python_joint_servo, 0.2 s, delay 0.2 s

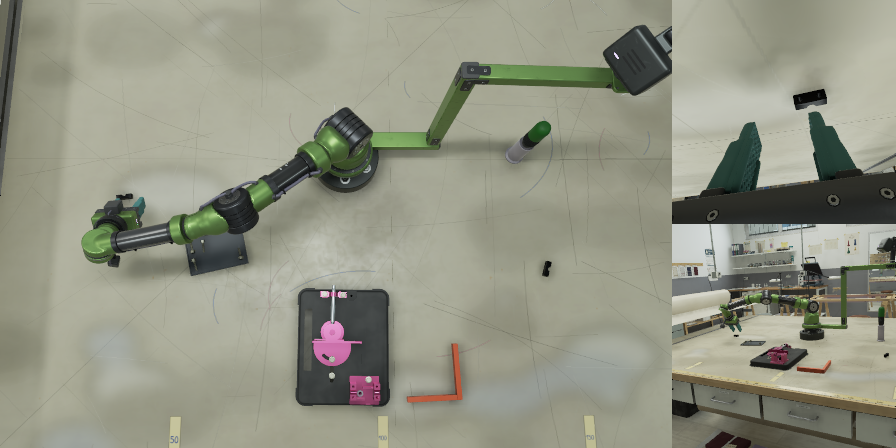R joints 45 71 -49 50 -18 96 73, 130 -534 64, -59 -4 -81, 7 -100 0, 48. Camera 417 -34 1364, -18 1 -98, 0 100 1
arm.servo_j([0.790, 1.231, -0.853, 0.871, -0.321, 1.680, 1.279])
arm.gripper.move(0.048)

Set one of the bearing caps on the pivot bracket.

arm.servo_j([0.903, 1.317, -0.838, 0.711, -0.326, 1.666, 1.217])
